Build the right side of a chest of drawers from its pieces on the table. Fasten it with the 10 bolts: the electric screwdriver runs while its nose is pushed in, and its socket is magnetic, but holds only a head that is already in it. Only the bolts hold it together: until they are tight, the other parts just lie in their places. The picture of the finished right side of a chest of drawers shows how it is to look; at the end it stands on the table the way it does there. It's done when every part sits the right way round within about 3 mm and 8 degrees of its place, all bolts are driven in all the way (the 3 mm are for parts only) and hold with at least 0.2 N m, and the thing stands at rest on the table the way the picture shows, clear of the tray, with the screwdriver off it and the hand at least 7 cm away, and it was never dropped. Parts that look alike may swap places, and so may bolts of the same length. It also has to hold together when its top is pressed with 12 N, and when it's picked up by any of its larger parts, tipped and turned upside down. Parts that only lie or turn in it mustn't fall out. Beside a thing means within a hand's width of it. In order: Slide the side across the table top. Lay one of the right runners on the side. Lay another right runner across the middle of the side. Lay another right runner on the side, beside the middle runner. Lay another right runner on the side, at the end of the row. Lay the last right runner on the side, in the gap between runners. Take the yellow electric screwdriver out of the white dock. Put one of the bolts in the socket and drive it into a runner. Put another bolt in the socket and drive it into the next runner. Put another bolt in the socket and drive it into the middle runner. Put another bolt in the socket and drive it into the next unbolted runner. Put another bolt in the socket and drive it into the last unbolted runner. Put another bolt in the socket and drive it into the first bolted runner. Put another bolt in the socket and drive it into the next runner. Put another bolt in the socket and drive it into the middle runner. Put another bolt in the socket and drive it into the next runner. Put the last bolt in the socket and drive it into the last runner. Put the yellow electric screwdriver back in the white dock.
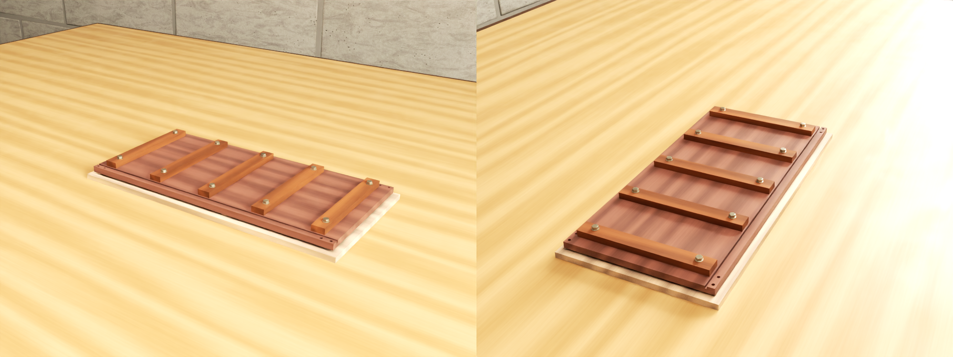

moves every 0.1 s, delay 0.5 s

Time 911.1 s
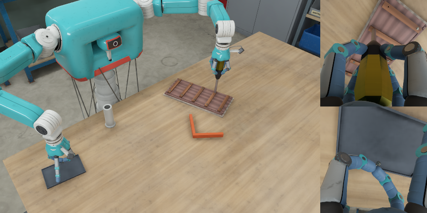C543 R407719404500600500400500495000t500494611i589500615m500506611r411500615e345645433 L571687509501600499572498430027t500521620i521500621m500481620r481500620e561636582

R501484501 L500502501i463505472m499533476r536505471
R502476503500498500500 L501500502500500501500i463505472m499533476r536505471
R507469508501495498500 L503499502500500503500i463505472m499533476r536505471
R513465513502491497500 L505499503499500505500i463505472m499533476r536505471
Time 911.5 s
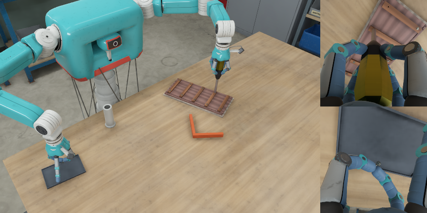C543 R407719404500600500400500495000t500494611i589500615m500506611r411500615e345645433 L571687509501600499572498430027t500521620i521500621m500481620r481500620e561636582

R519465519503486495500 L506501505497500506500i463505472m499533476r536505471
R524466524503482493500 L509501507496500507500i463505472m499533476r536505471
R526467527503480492500 L510502508495500508500i463505472m499533476r536505471
R527468528502480492500 L511503507495500509500i463505472m499533476r536505471
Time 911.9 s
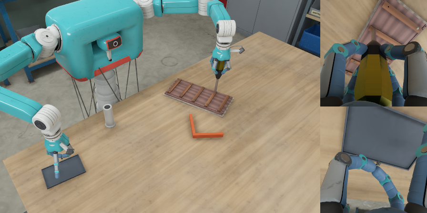C543 R408711405501600500400501493000t500494611i589500615m500506611r411500615e344642433 L572686509500600499572499430027t500521620i521500621m500481620r481500620e561636581

R527470528502480492500 L511503507495500509500i463505472m499533476r536505471
R528471529501480491500 L511503508495500509500i463505472m499533476r536505471
R529471529501479490500e512495495 L511504508494500509500i463505472m499533476r536505471
R528473529500479490500 L511505508495500509500i463505472m499533476r536505471
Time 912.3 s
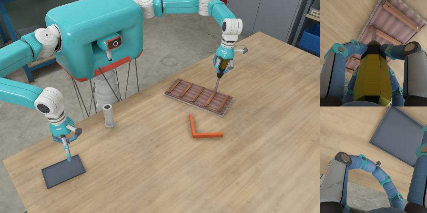C543 R417697413509600505405510471000t500495611i589500615m500506611r411500615e344638433 L575686511491599495572503430027t500521620i521500621m500481620r481500620e561637584

R530478531500479489500 L510505507495500509500i463505472m499533476r536505471
R531486533499479489500 L509505507495500509500i463505472m499533476r536505471
R532492535498477488500 L509502507495500509500i463505472m499533476r536505471
R532497536497477487500 L507499506495500508500i463505472m499533476r536505471
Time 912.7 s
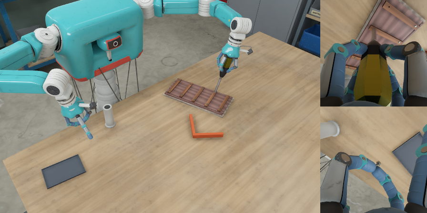C543 R428686423518598510417520448000t500495610i589500615m500506611r411500615e348637432 L578686513479597488571507430027t500521620i521500621m500481620r481500620e562639587

R533499536497477486500 L505493505496501506500i463505471m499533475r536505471
R534499535496477485500e525513494 L503486504497500505500i463505472m499533475r536505471
R534499535495477484500 L499481502498499504500i463505472m499533475r536505471
R534499535494478484500 L494482500499498503500i463505471m499533475r536505471
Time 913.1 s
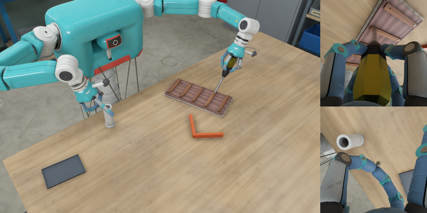C543 R443677438530594517445531422000t500495610i589500615m500506611r411500615e355637429 L583688516465592480570511429027t500521620i521500621m500481620r481500620e562642588

R534498535494479484500 L484484498500497504500i463505471m499533475r536505471
R534500535493479484500 L476489497500495506500i463505471m499533475r536505471
R534501534492480484500 L468494497500493508500i463505472m499533475r536505471
R533502533492481484500 L463496496501492510500i463505472m499533475r536505471
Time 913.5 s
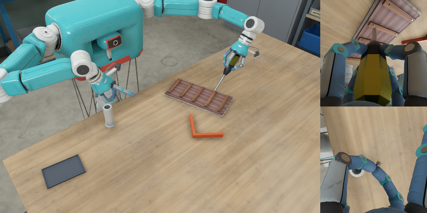C543 R458677453541588524482534408000t500495610i589500615m500506611r411500615e365642426 L585686518457587475569514429027t500521620i521500621m500481620r481500620e562643587

R528509530493484485500 L461497495501492511500i463505471m499533475r536505471
R523519525494487487500 L461497494501492511500i463505471m499533475r536505471
R517530519495491490500e513524505 L462497495501492510500i463505471m499533475r536505471
R512537515496493492500 L461496495501492510500i463505471m499533475r536505471
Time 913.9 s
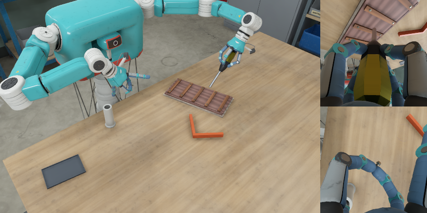C543 R474677468552579531520524405000t500495610i589500615m500506611r411500615e379649425 L578681516452583472572519433027t500521620i521500621m500481620r481500620e562642591

R508537511497495494500 L461496495502493511500i463505471m499533475r536505471
R506530508498496496500 L461495495502493511500i463505471m499533475r536505471
R504521505498498498500 L461497496502493511500i463505471m499533475r536505471
R502513503499499499500 L461498497502493511500i463505471m499533475r536505471
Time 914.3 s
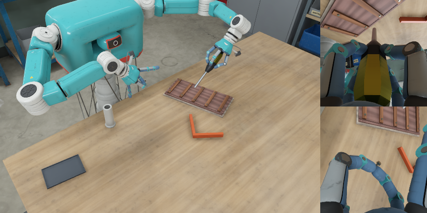C543 R486683480560571536544508411000t500495610i589500615m500506611r411500615e391658427 L561680514444576467575531442027t500521620i521500621m500481620r481500620e562644597

L463498496502494510500i463505471m499533475r536505471
R499500501500500499500 L466497493501496509500i463505471m499533475r536505471
L469496491501497506500i463505471m499533475r536505471
L471495490501498504500i463505471m499533475r536505471e501498492
